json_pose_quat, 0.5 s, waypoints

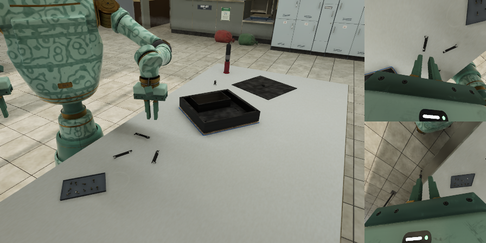R 401 -198 1003, -1 0 -100, 0 100 0, 16. L 534 292 964, 0 0 -100, -52 -85 0, 16. Base. Camera 1327 91 1407, -80 32 -50, 37 93 0
{"right": {"position": [0.401, -0.198, 1.003], "rotation": [0.005, -0.001, -1.000, -0.001], "gripper": 0.016}, "left": {"position": [0.534, 0.292, 0.964], "rotation": [0.000, -0.963, 0.270, -0.001], "gripper": 0.016}, "base": [0.000, 0.000, 0.000]}

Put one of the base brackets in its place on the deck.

{"right": {"position": [0.400, -0.199, 0.887], "rotation": [-0.001, -0.001, -1.000, -0.001]}, "left": {"position": [0.533, 0.291, 0.848], "rotation": [0.000, -0.963, 0.270, 0.001]}}
